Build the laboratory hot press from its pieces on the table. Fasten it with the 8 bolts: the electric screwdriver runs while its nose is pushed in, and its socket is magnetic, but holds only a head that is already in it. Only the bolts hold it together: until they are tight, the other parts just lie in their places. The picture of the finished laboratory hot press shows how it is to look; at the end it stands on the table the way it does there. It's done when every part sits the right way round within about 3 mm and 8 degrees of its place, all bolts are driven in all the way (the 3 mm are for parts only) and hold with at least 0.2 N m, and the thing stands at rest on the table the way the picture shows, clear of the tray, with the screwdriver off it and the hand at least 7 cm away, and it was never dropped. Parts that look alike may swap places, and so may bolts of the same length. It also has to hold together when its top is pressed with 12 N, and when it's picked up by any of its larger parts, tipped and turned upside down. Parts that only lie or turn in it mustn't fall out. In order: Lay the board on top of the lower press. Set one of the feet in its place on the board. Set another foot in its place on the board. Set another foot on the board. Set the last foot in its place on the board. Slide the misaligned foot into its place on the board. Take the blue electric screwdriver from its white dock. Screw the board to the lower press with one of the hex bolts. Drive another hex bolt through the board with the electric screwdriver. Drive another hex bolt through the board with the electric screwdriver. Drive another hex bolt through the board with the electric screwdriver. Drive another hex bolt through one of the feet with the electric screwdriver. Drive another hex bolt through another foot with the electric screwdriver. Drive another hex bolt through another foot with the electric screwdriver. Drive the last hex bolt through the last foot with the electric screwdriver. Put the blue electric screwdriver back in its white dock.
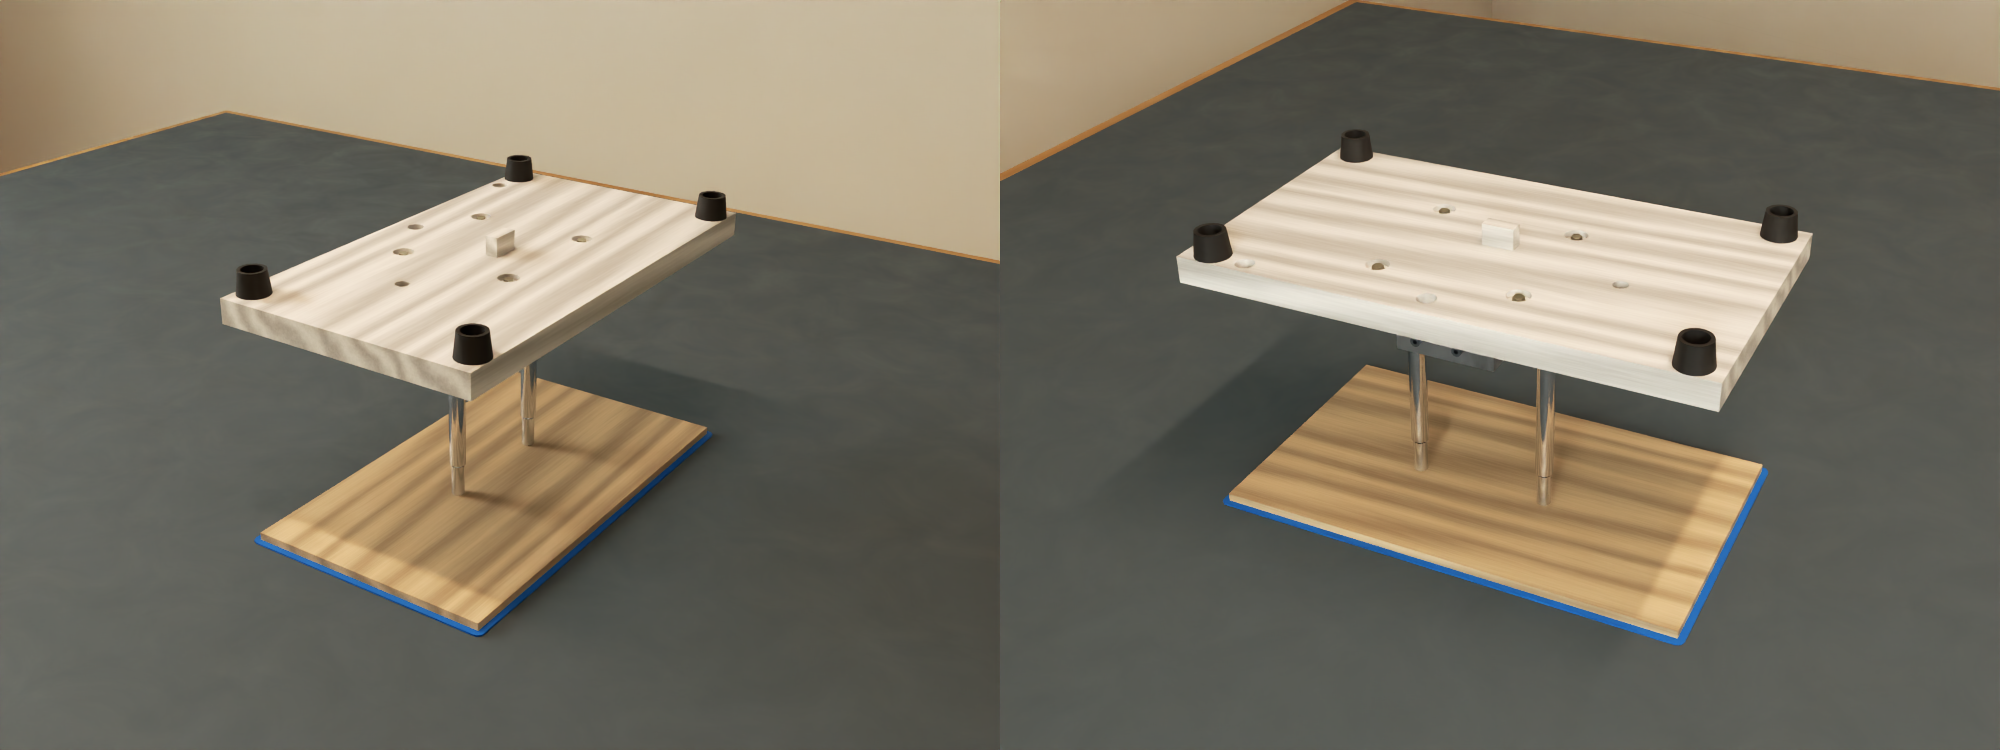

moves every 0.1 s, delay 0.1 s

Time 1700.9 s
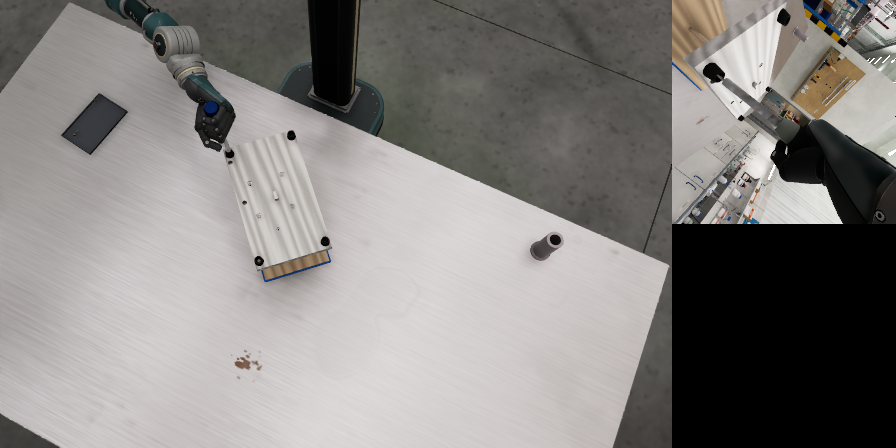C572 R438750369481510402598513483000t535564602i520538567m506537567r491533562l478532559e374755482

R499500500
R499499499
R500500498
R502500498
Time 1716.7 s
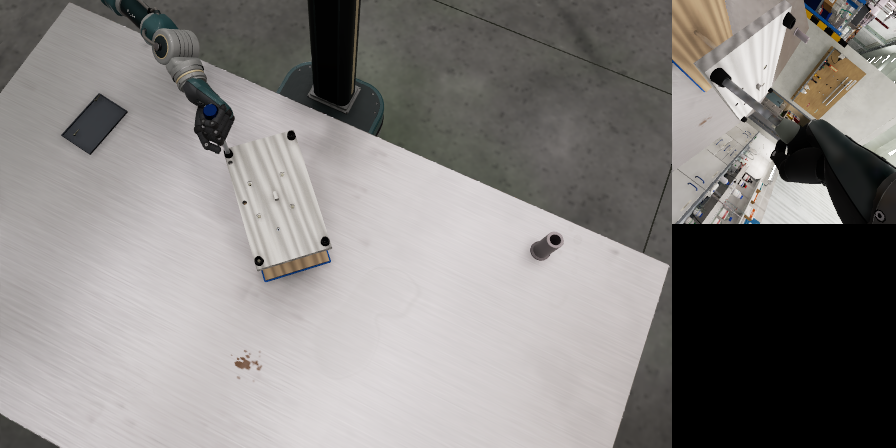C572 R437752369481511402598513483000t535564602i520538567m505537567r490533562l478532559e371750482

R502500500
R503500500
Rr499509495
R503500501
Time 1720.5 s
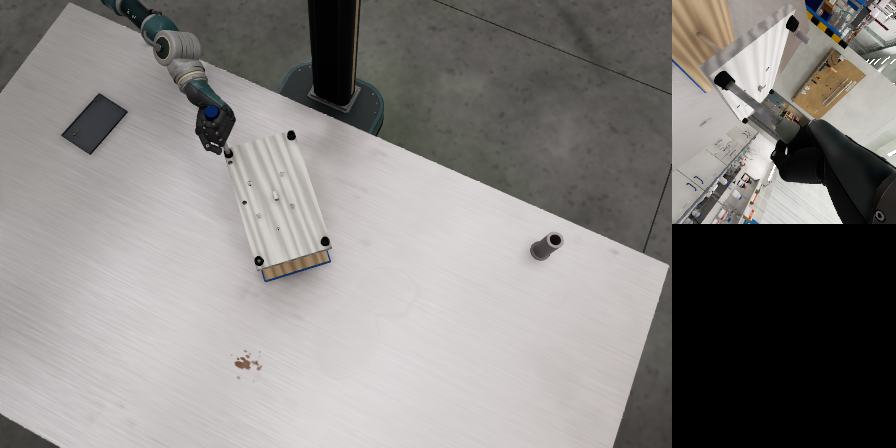C572 R438754369482510402598513483000t535564602i520538567m505537567r491533562l478532559e371750482

R501503500
Rr498509496
R501503500
hold
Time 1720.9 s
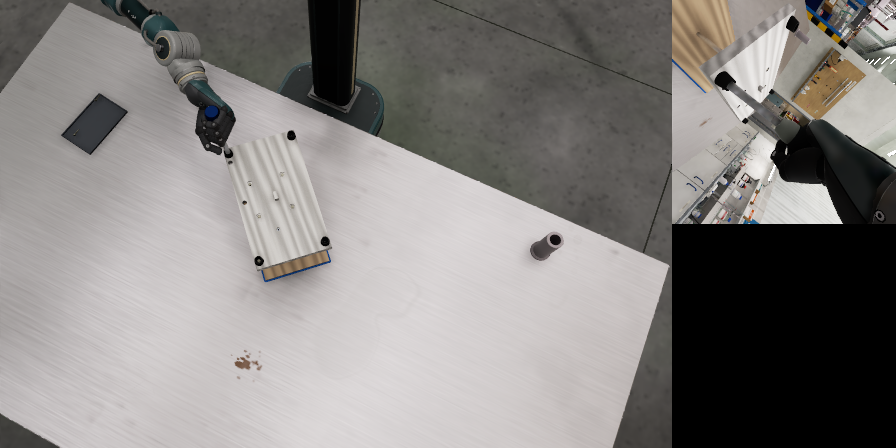C572 R438754369482510402598513483000t535564602i520538567m505537567r490533562l478532559e371750482

R501503500
hold
R501504500m501508493
hold
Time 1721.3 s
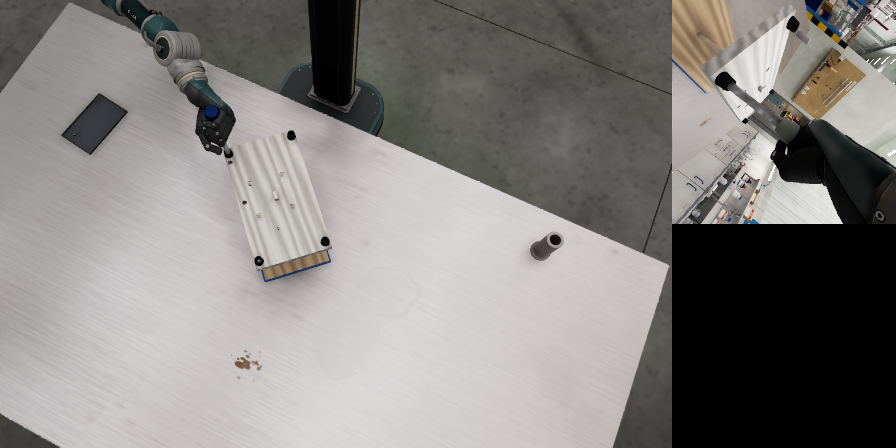C572 R438754369482510402598513483000t535564602i520538567m505537567r490533562l478532559e371750482

R501503500
Ri501506490
hold
R501503500
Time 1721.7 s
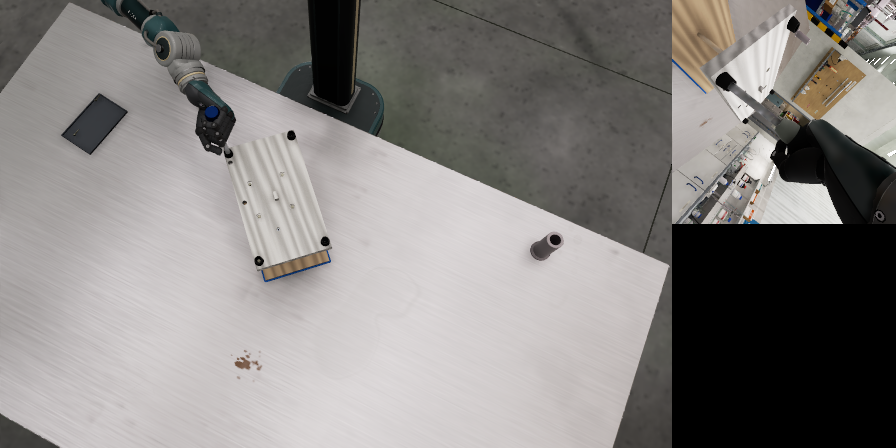C572 R438754369482510402598513483000t535564602i520538567m506537567r490533562l478532559e371750482

Rm500508493
R501504500r500510496
hold
Rm499508493l501508489
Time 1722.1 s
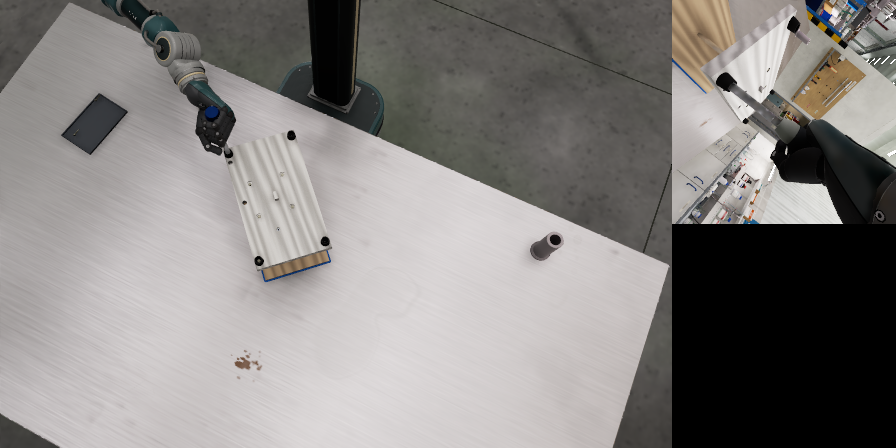C572 R437754369482510402598513483000t535564602i520538567m506537567r491533562l478532559e371750482

Ri500506490
hold
hold
Rr498509495
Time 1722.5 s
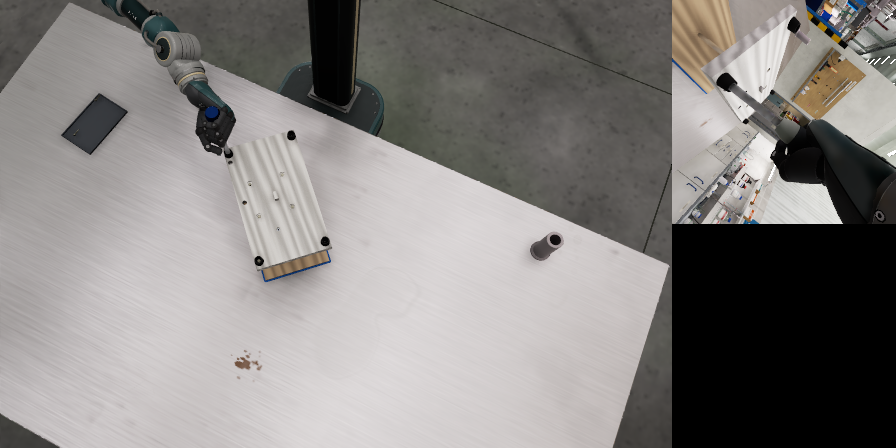C572 R437754369482510402598513483000t535564602i520538567m505537567r491533562l478532559e371750482

hold
R501504500
hold
hold
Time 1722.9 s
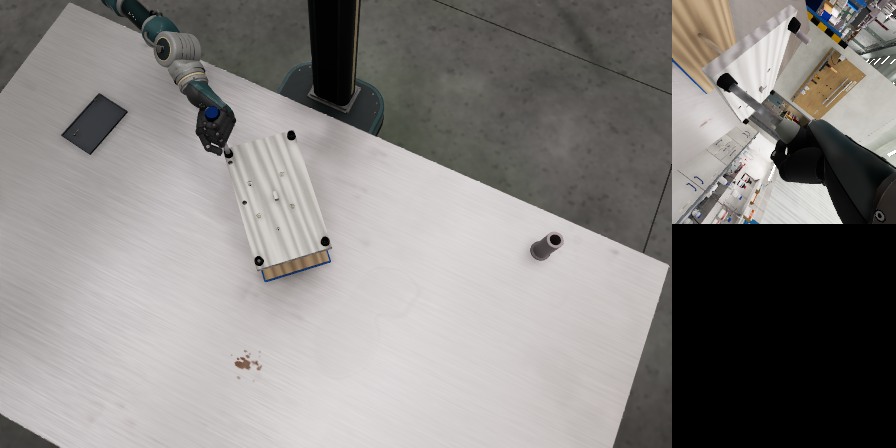C572 R438755369482510402598513483000t535564602i520538567m505537567r490533562l478532559e371751482

hold
hold
Rm500507493
R501504500
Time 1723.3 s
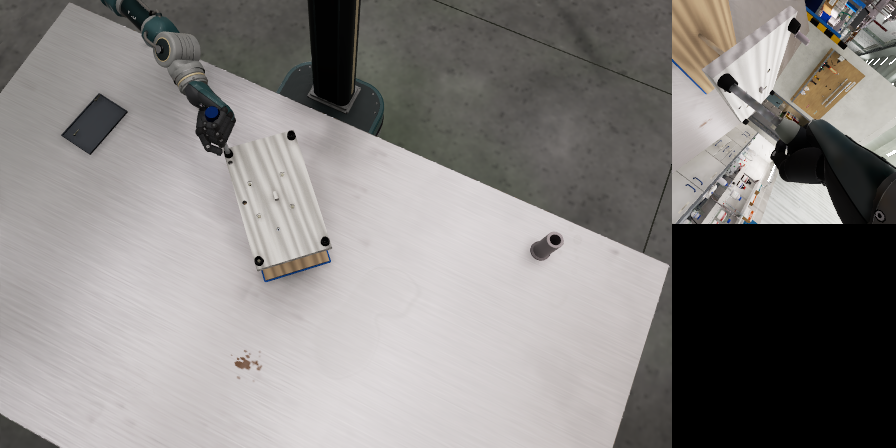C572 R438755369482510402598513483000t535564602i520538567m505537567r490533562l478532559e371750483

hold
hold
hold
hold
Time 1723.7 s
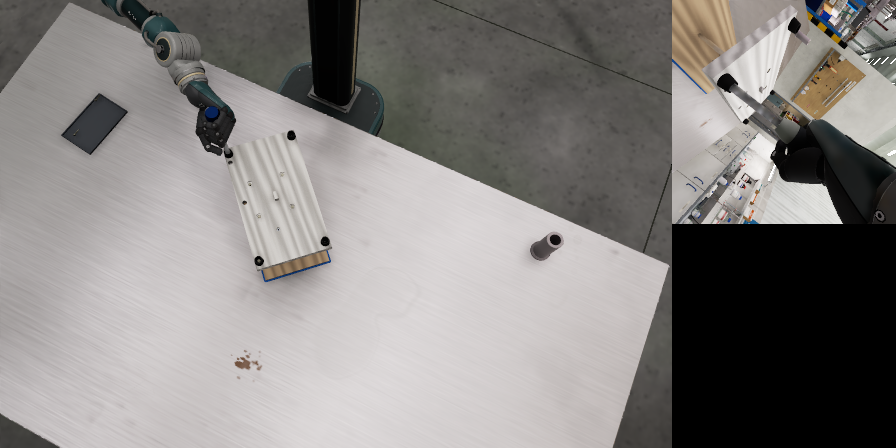C572 R437755369482510402598513483000t535564602i520538567m505537567r490533562l478532559e371750483

hold
Rm501507493
hold
hold
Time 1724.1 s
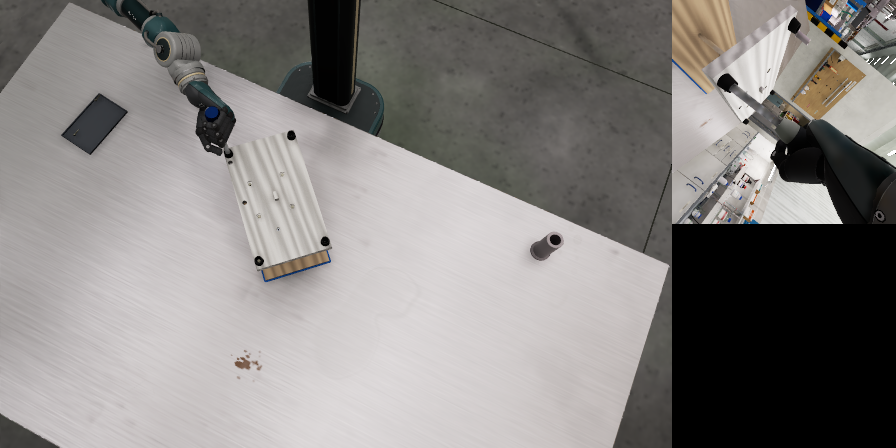C572 R437755369482510402598513483000t535564602i520538567m506537567r490533562l478532559e371750483

Re498496501
hold
Rr500510496
hold
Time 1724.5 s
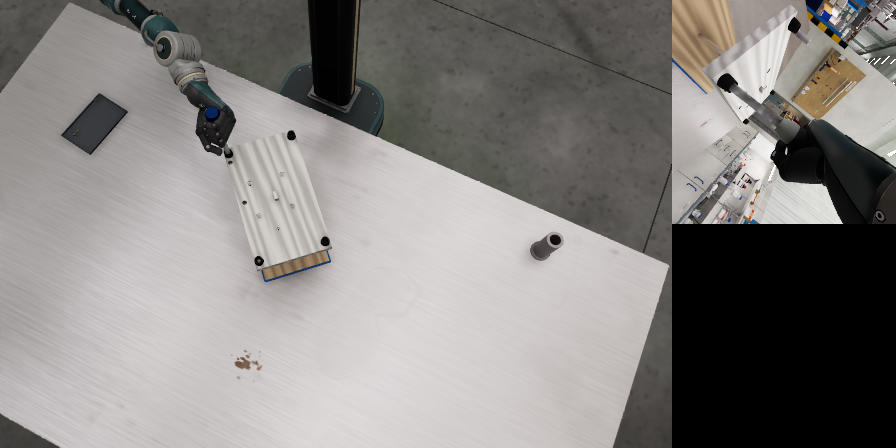C572 R437755369482510402598513483000t535564602i520538567m506537567r491533562l478532559e370748482

Rm500507493
Ri501506490
hold
Rm499508493
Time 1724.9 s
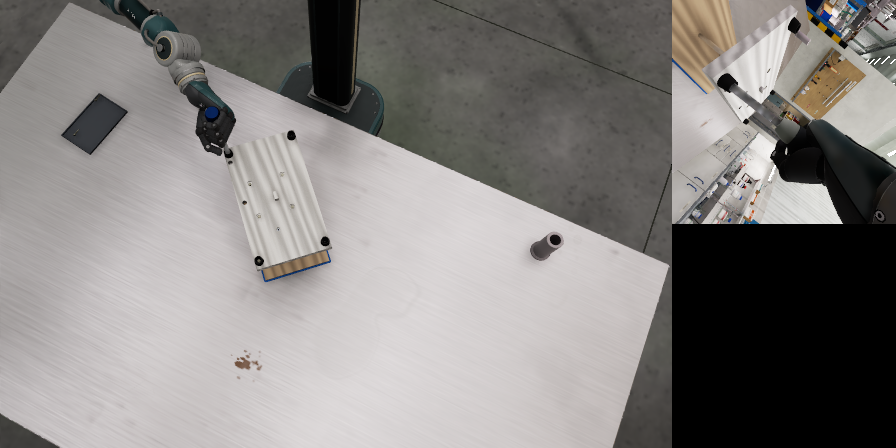C572 R437755369482510402598513483000t535564602i520538567m506537567r491533562l478532559e370748482

Rr498509496
hold
hold
hold
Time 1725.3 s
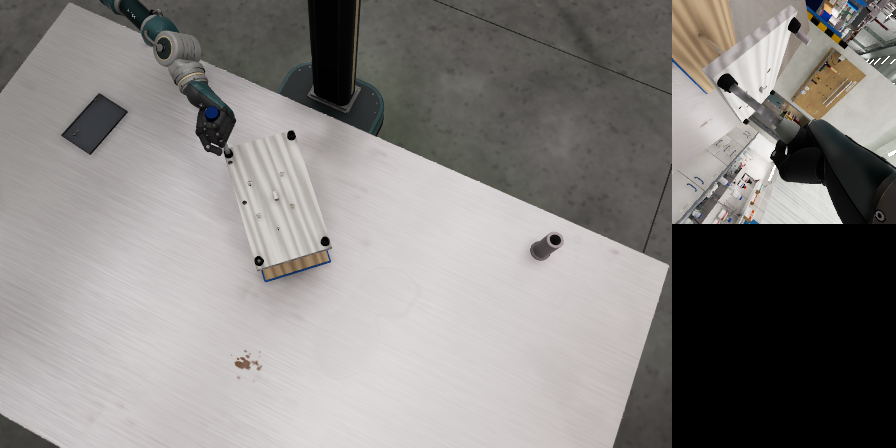C572 R437755369482510402598513483000t535564602i520538567m505537567r490533562l478532559e370748482

hold
hold
hold
hold
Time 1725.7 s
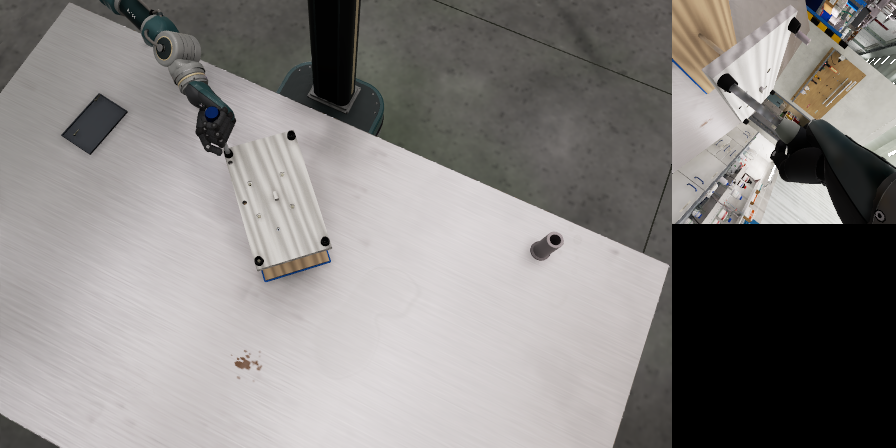C572 R437755369482510402598513483000t535564602i520538567m505537567r490533562l478532559e370748482

hold
hold
Rm500507493
hold
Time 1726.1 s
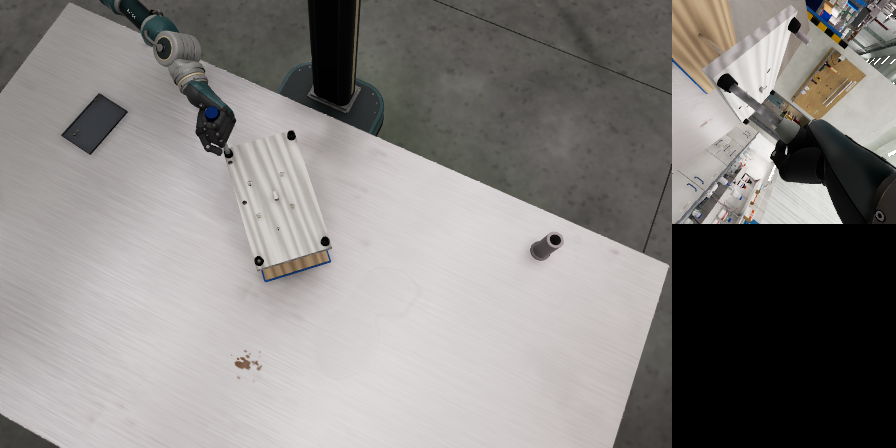C572 R437755369482510402598513483000t535564602i520538567m505537567r490533562l478532559e370748482

Ri500506490
hold
hold
Rl500508490
Rm501508493
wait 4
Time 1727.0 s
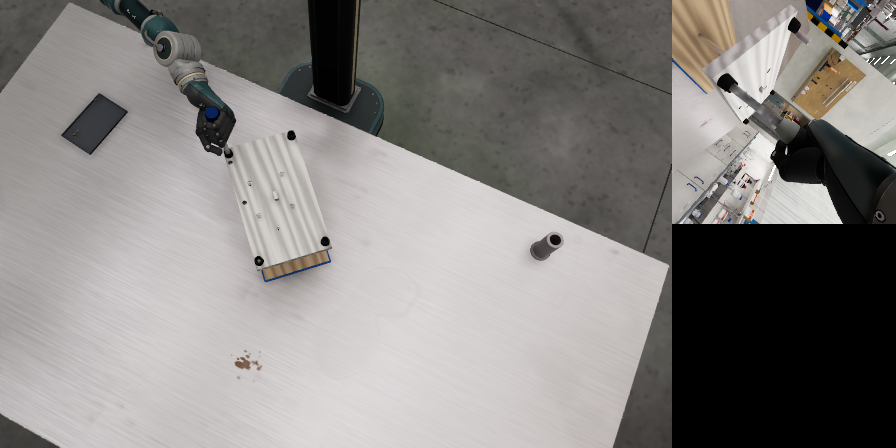C572 R437755369482510402598513483000t535564602i520538567m505537567r490533562l478532559e370748482

Rr500510495
Rm500507493
Rl501508489
hold
hold
Rm499507493
Rr498509496
hold
hold
hold
hold
hold
Ri501506490l500508489
hold
Rm500508493
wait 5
Rm501508493l501508489
R501502500
R501500500499500500500
R501497500
R502496500500500500500
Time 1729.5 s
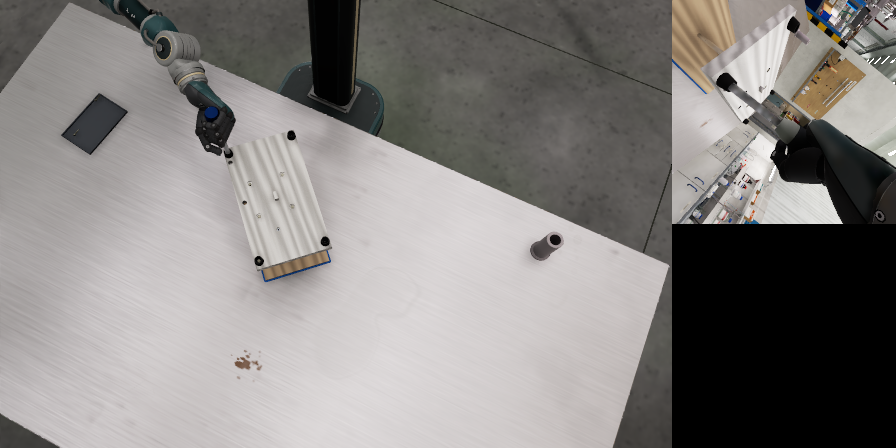C572 R437754369482511402598513483000t535564602i520538567m506537567r491533562l478532559e370747482

R502494500r500510496
R502492501i500506490
R501488501m499507493
R501488501
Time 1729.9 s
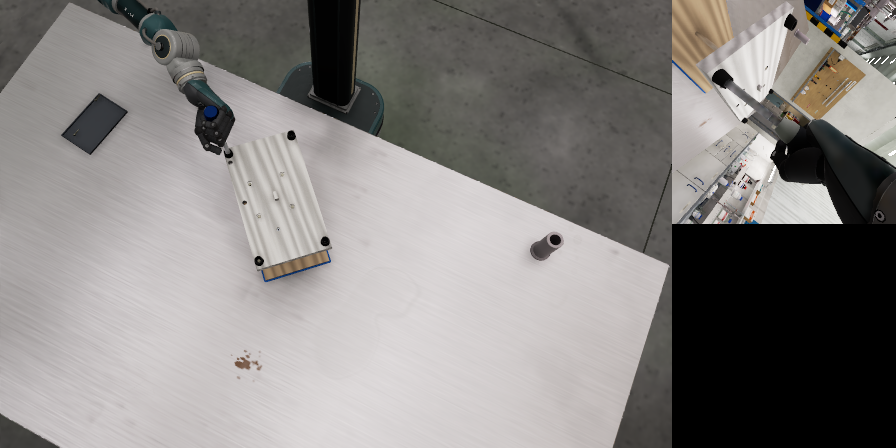C572 R437751369482510402598513483000t535564602i520538567m506537567r491533562l478532559e370745481

R501489500500501500500r498509495
R501488500
R501489500
hold
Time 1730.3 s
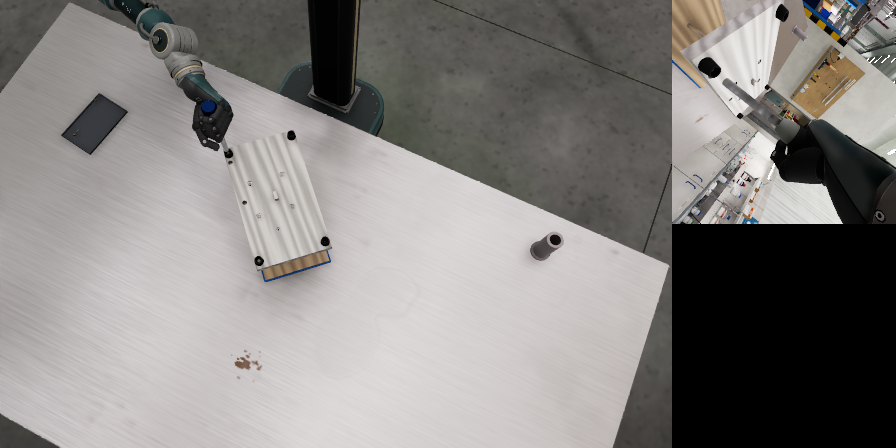C572 R437747369481510402598513482000t535564602i520538567m505537567r491533562l478532559e369743480

hold
R502499501
hold
hold
hold
hold
hold
hold
Rl500508489
hold
Rr499510496
hold
hold
hold
hold
hold
hold
hold
hold
hold
Rm500508493
hold
hold
Rl501508489
hold
hold
hold
hold
hold
hold
Rr498509495
hold
hold
hold
hold
hold
Rl500508489
hold
hold
hold
hold
Rr499510496
hold
hold
hold
hold
Ri501506490
hold
hold
hold
Rl501508489
hold
hold
Ri500506490
hold
hold
hold
hold
Rr499509495
Rm500507493
hold
hold
Rl500508489
hold
hold
hold
Rr499510496
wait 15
Rl501508489
hold
hold
hold
hold
hold
hold
hold
hold
hold
hold
hold
hold
Rr498509495
hold
hold
hold
hold
hold
Rl500508490
hold
Rm499508493r499510496
hold
hold
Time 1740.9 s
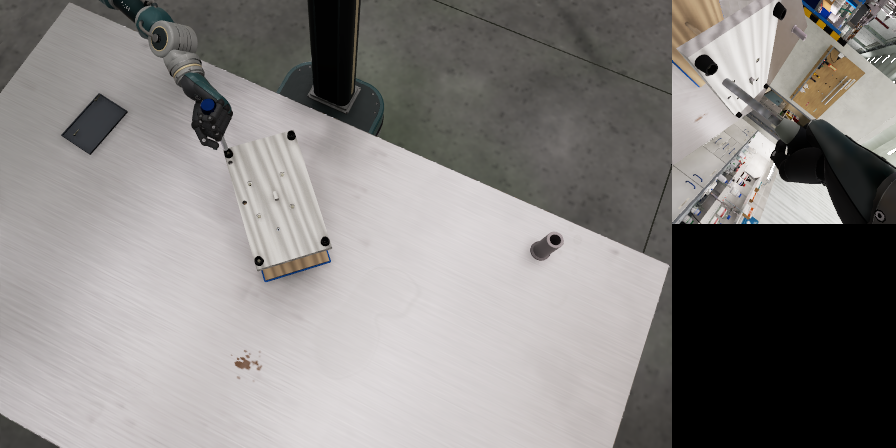C572 R437747369481510402598513482000t535564602i520538567m505537567r491533562l478532559e369742480

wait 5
Rm500507493
hold
R498497498500502500500l501508489
R493493495498505499500
R485491492496509498500
R477491490494513497500
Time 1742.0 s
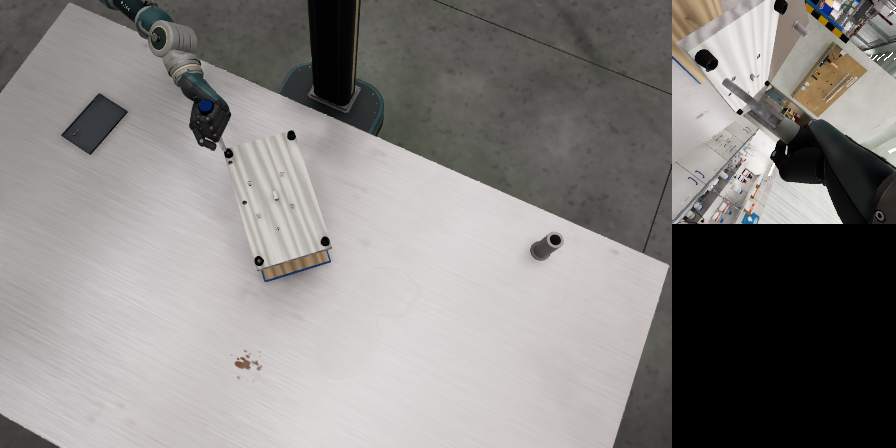C572 R435745367477508403597512478000t535564602i520538567m505537567r491533562l478532559e370745480

R466492490493518496500l500508489
R458495493494521496500m500507493
R452499498495522496500
R450504502496523495500
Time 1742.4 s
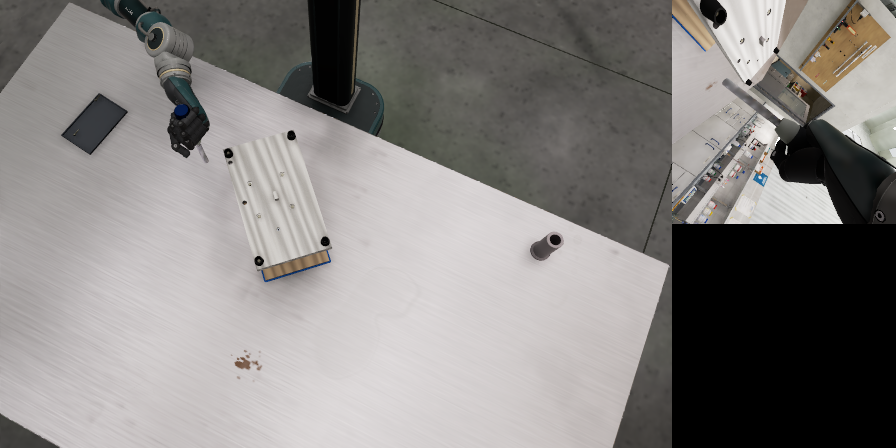C572 R418742364453502412588504453000t535564602i520538567m505537567r491533562l478532559e374757484

R449509507497522495500
R451511511498522496500
R453512515499521496500r499509495
R455514516500520496500m501508493
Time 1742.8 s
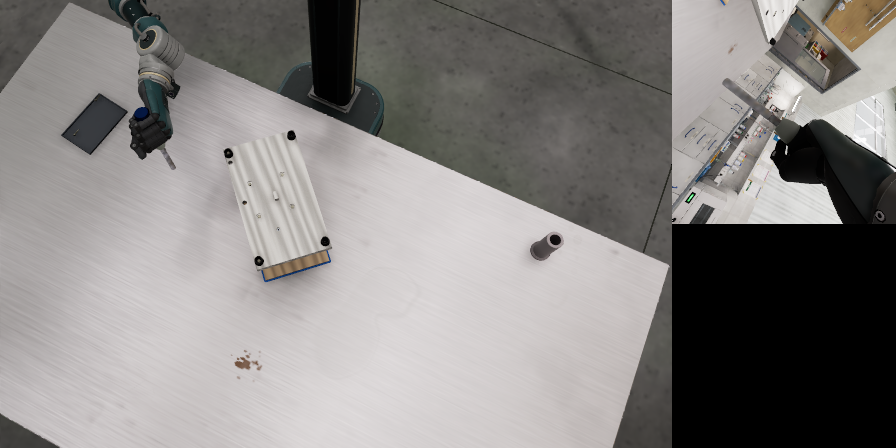C572 R396746368428502430570496428000t535564602i520538567m505537567r491533562l478532559e377766490

R456517518501520497500
R458519522501519497500
R460520526502519497500
R461521530502518497500e501504520
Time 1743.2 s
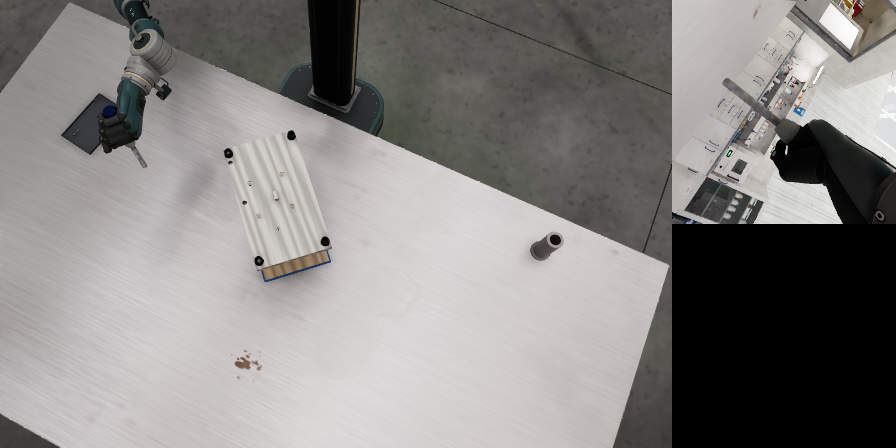C572 R377754377413507452548494412000t535564602i520538567m506537567r491533562l478532559e379770497

R463522532502518498500m499507493
R463522534503518498500
R465522535503517498500
R468523537503517498500
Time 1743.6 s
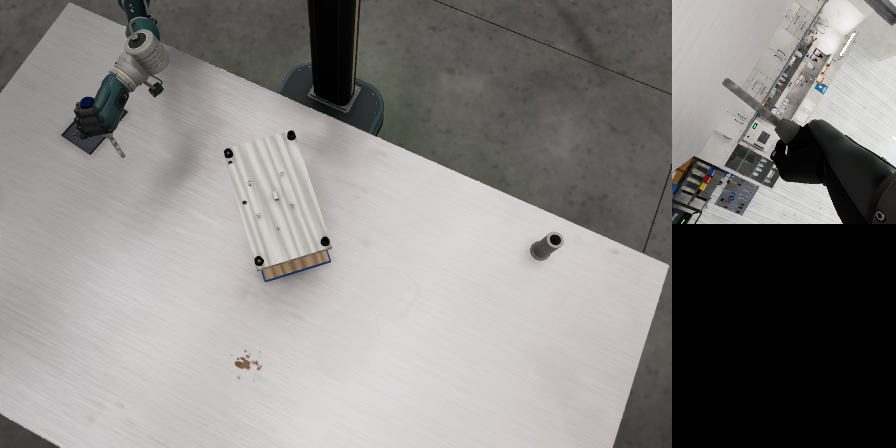C572 R360763392404511476524496403000t535564602i520538567m505537567r491533562l478532559e380771506

R471524539504517498500i501506490e500500521
R474524540504517498500
R475522541504516499500r499510496
R476521542504516499500
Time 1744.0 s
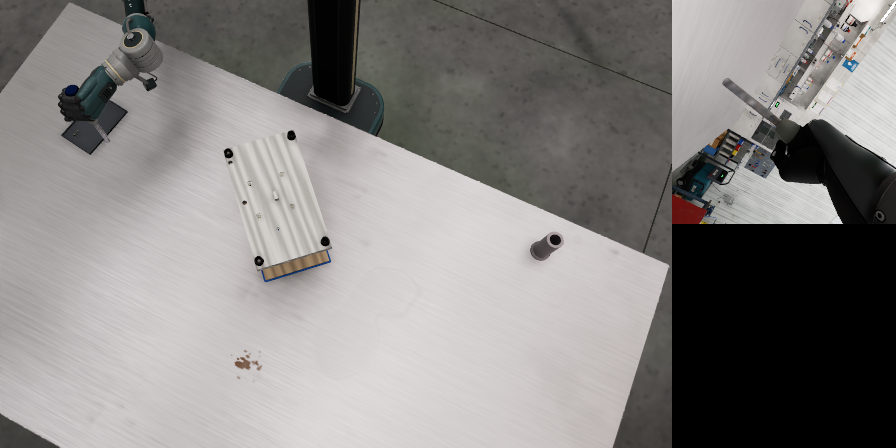C572 R347774409401514499501501400000t535564602i520538567m505537567r491533561l478532559e380771515

R476519542504516499500
R479518541504515500500e499495517
R482516541505515500500
R484515543505514500500i500506490
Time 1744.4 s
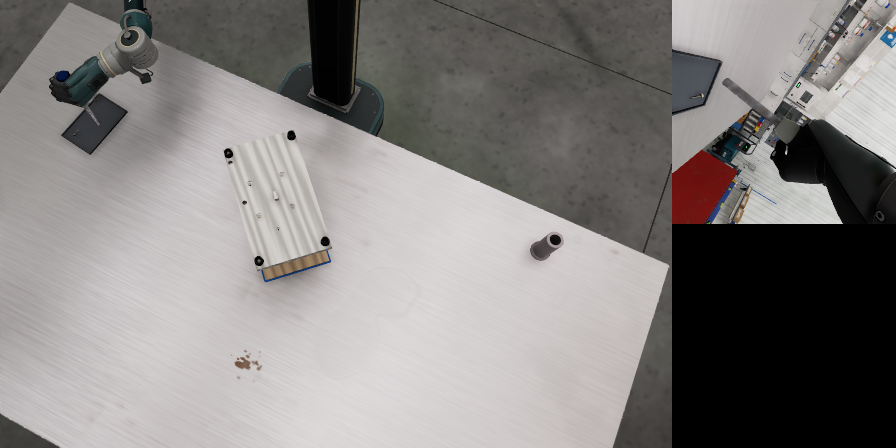C572 R338782427403513521479506402000t535564602i520538567m505537567r491533562l478532559e380769523

R487514541504513500500
R491513536504511500500m500508494
R494511527503509500500
R496507519502506500500
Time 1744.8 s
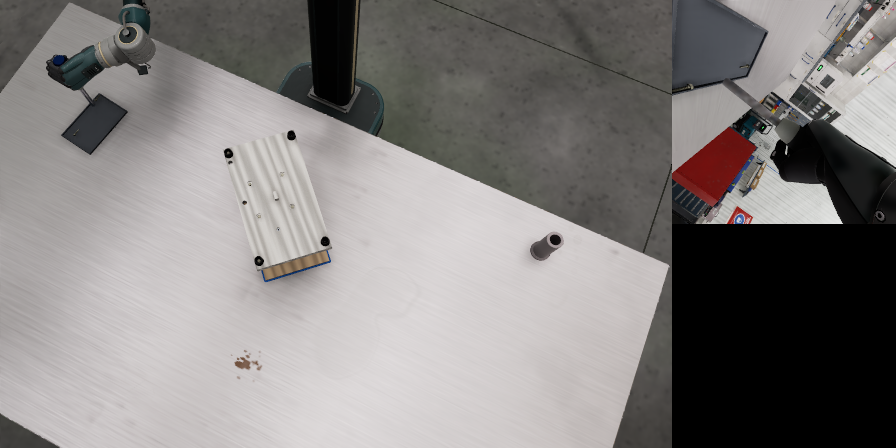C572 R332788444408511538463512408000t535564602i520538567m505537567r491533562l478532559e381768529

R498504511501504500500
R500501505
R502500501500501499500
hold
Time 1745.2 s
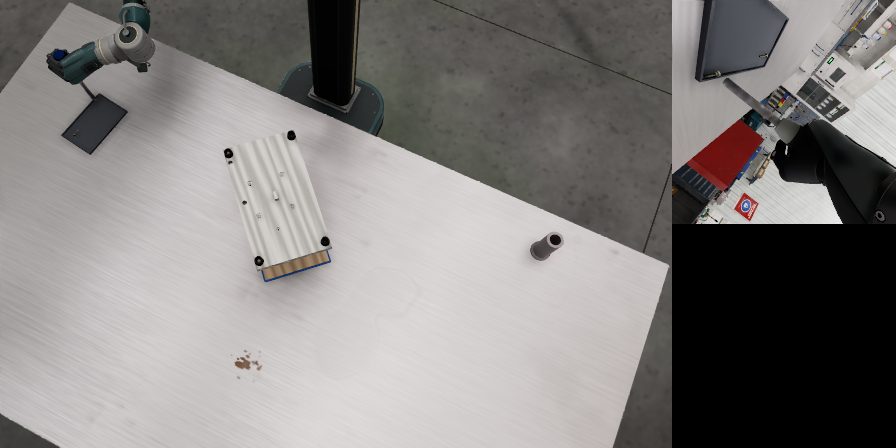C572 R331790448410510543459513410000t535564602i520538567m506537567r491533562l478532559e381768530

Rl501508488
R501498501m500507493
R501498501499500500500
hold
hold
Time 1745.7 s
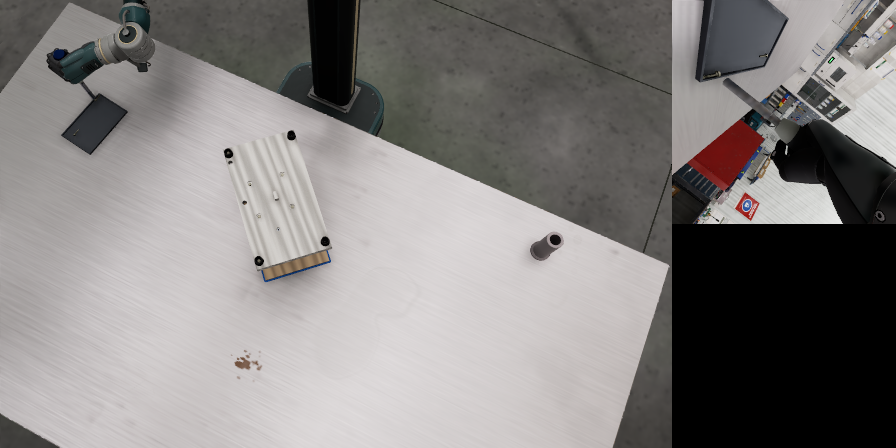C572 R331790448410510543458513410000t535564602i520538567m505537567r491533562l478532559e381768530

hold
hold
hold
hold
Rl501508489
Rr498510496
hold
Rl500508489
hold
hold
Rm499508493
hold
hold
hold
hold
hold
hold
hold
hold
Rm500508493
hold
Rr499510496
hold
hold
hold
Rl501508490
hold
hold
hold
hold
hold
hold
hold
hold
hold
Rm500508494
hold
hold
hold
hold
Rm500507493
Rl500508489
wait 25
Rl501508489
hold
hold
hold
hold
hold
hold
hold
hold
hold
hold
Rl500508489
hold
hold
hold
hold
hold
hold
R501499500
R502501500
R502503499
R502504499
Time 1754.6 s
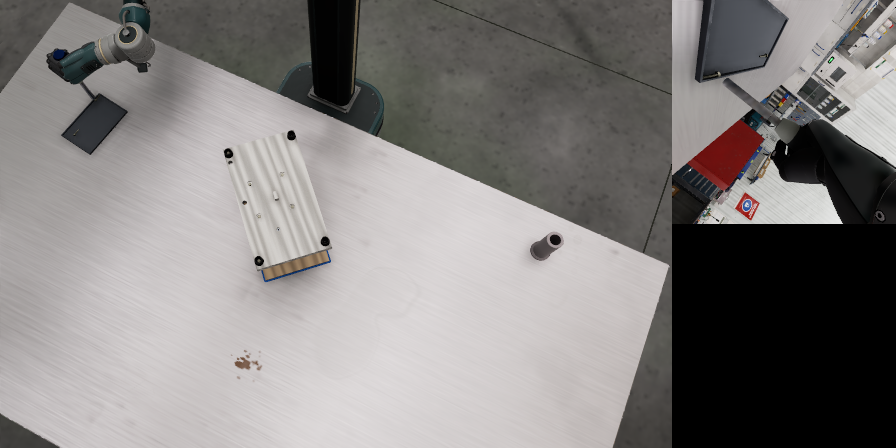C572 R331790448410510543458513410000t535564602i520538567m506537567r491533562l478532559e381768530

R501503500m499507493
hold
R502501501
hold
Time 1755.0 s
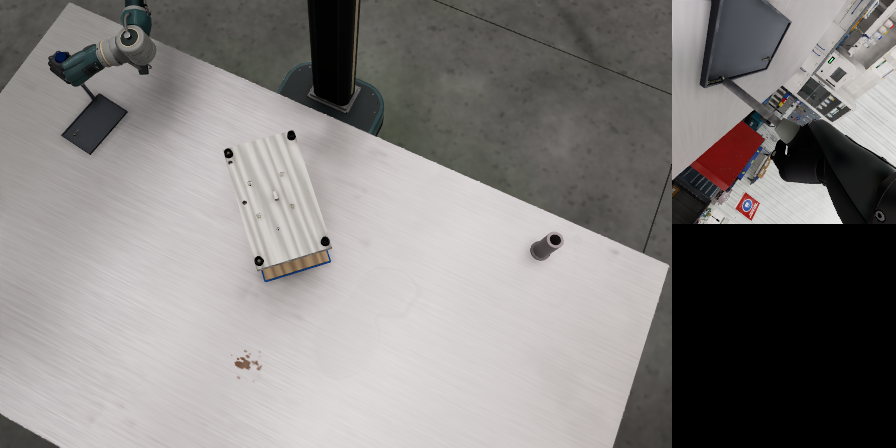C572 R331792448410510543458513410000t535564602i520538567m505537567r491533562l478532559e382769529

R502501500
hold
R501500501
R501500501l501508489
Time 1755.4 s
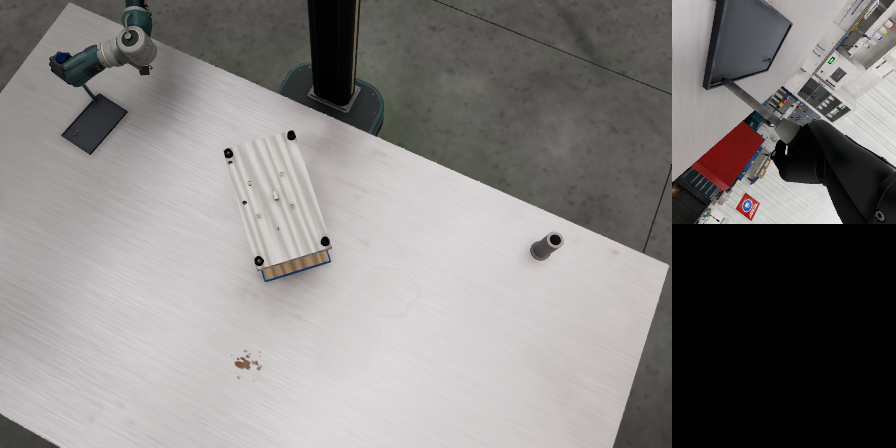C572 R332792448410510543458513410000t535564602i520538567m505537567r491533562l478532559e382769529

R501501501
R501499500m500508493
hold
hold
Rr499509495
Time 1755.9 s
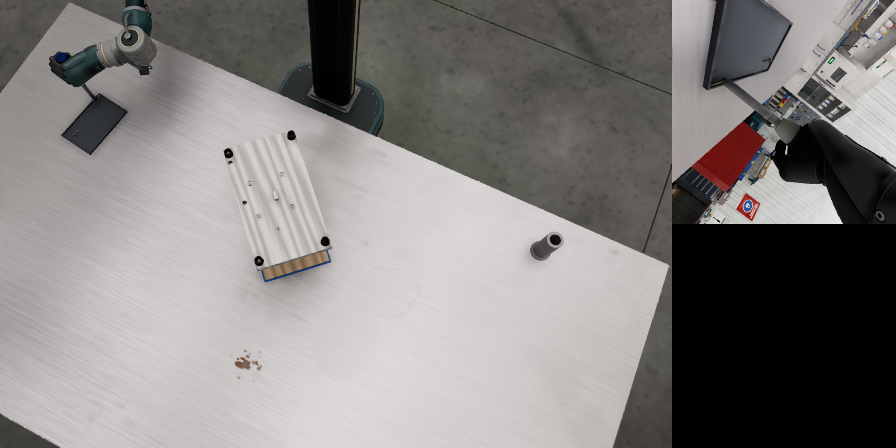C572 R331792448410510543459513410000t535564602i520538567m505537567r491533562l478532559e382769529

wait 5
Rm500508493
Rr499510496
hold
hold
Rl500508489
hold
R502499500500499500500
R502499498500497500500
R502499495500494500500
R501499493499491500500
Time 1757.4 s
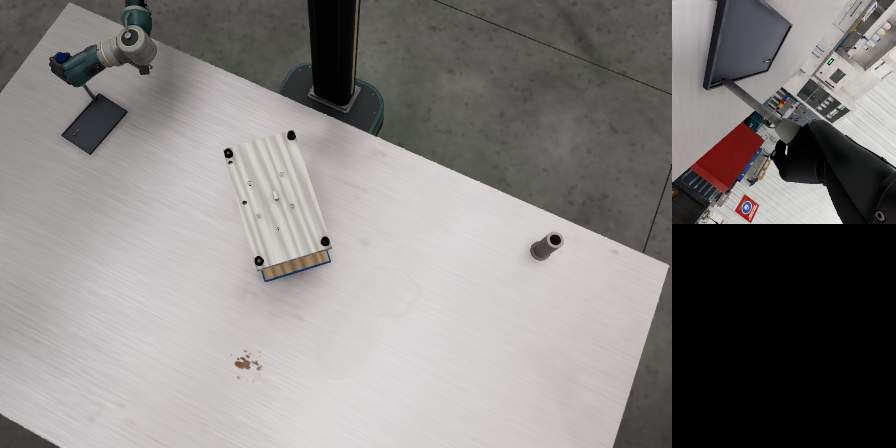C572 R332792447409510540461513409000t535564602i520538567m505537567r491533562l478532559e381768530

R500500491499489499500
R500499490500487499500
R501499489500486500500
R502499489500485500500
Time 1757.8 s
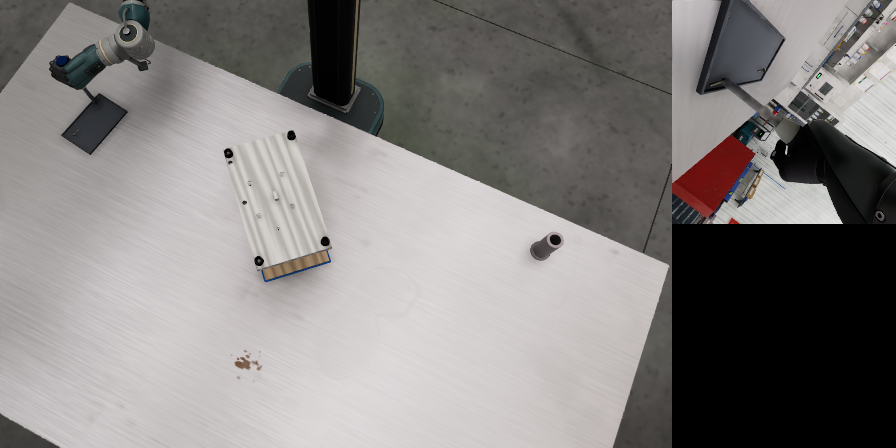C572 R331792442404511525477514404000t535564602i520538567m505537567r491533562l478532559e379763534

R502499489500486500500
R501500491500487500500
R501500493499489500500r498510496
R502500494499491500500
